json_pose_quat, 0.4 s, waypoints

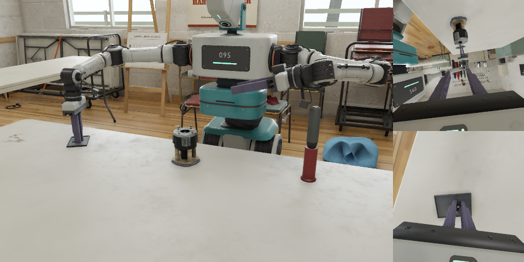R 460 -510 18, 0 0 -100, 93 38 0, 13. L 410 149 273, 0 -97 -26, 100 0 0, 50. Base. Camera 1467 507 515, -85 -41 -33, -43 90 -1
{"right": {"position": [0.460, -0.510, 0.018], "rotation": [0.000, 0.559, 0.829, -0.001], "gripper": 0.013}, "left": {"position": [0.410, 0.149, 0.273], "rotation": [0.430, 0.561, 0.562, -0.430], "gripper": 0.050}, "base": [0.000, 0.000, 0.000]}

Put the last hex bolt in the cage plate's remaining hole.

{"right": {"position": [0.461, -0.506, 0.032], "rotation": [-0.017, 0.559, 0.829, 0.013], "gripper": 0.000}, "left": {"position": [0.404, 0.166, 0.275], "rotation": [0.451, 0.600, 0.540, -0.382], "gripper": 0.070}}
